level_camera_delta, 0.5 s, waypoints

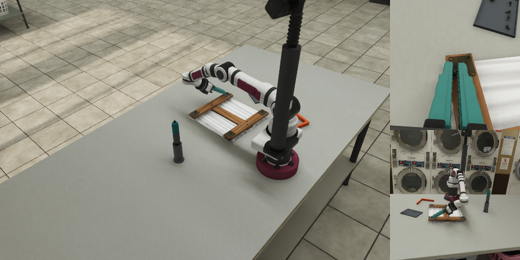R 103 924 1474, 71 59 40, 49 -1 -87, 6. Camera 975, -3 62 78, 100 5 0

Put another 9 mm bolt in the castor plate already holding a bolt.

R501504500502500497494
